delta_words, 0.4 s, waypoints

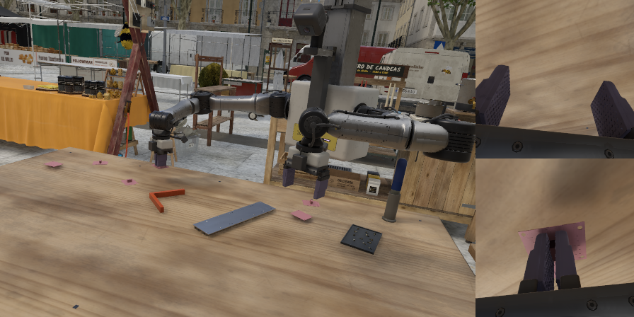R -280 427 1308, 0 100 0, 68 0 -73, 7. L 201 307 831, -1 100 0, 70 0 -71, 88. Base. Camera 501, 2 28 96, 100 -9 0

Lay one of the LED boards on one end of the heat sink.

R right 82 up 1 near 140 ccw 1 close 6 L right 0 B500500500
